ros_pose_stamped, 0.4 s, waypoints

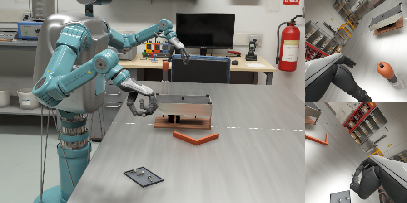R 422 -605 932, 12 -11 -99, 99 3 12, 0, tips 19 39 105, 20 53 107, 6 45 63. L 499 401 953, 0 0 -100, -82 58 0, 96, tips 15 12 123, 21 -106 124, 4 -106 125. Base. Camera 553 -1827 1323, -8 96 -26, 100 9 2
right_pose: {position: {x: 0.4221, y: -0.6048, z: 0.9316}, orientation: {x: 0.695, y: 0.714, z: 0.004, w: 0.081}}
right_gripper: {position: 0.0000}
right_thumb: {thumb_x: 0.0185, thumb_y: 0.0388, thumb_z: 0.1054}
right_index: {index_x: 0.0197, index_y: 0.0535, index_z: 0.1068}
right_middle: {middle_x: 0.0063, middle_y: 0.0454, middle_z: 0.0625}
left_pose: {position: {x: 0.4987, y: 0.4005, z: 0.9525}, orientation: {x: 0.461, y: -0.887, z: -0.001, w: 0.001}}
left_gripper: {position: 0.0960}
left_thumb: {thumb_x: 0.0152, thumb_y: 0.0120, thumb_z: 0.1231}
left_index: {index_x: 0.0212, index_y: -0.1057, index_z: 0.1242}
left_middle: {middle_x: 0.0041, middle_y: -0.1062, middle_z: 0.1253}
base: {forward: 0.0000, left: 0.0000, turn_left: 0.000}

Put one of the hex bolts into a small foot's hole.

right_pose: {position: {x: 0.4211, y: -0.5579, z: 0.9620}, orientation: {x: 0.582, y: 0.804, z: 0.010, w: 0.120}}
right_thumb: {thumb_x: 0.0182, thumb_y: 0.0422, thumb_z: 0.1037}
right_index: {index_x: 0.0200, index_y: 0.0497, index_z: 0.1046}
right_middle: {middle_x: 0.0063, middle_y: 0.0446, middle_z: 0.0632}
base: {forward: 0.0000, left: 0.0002, turn_left: 0.000}
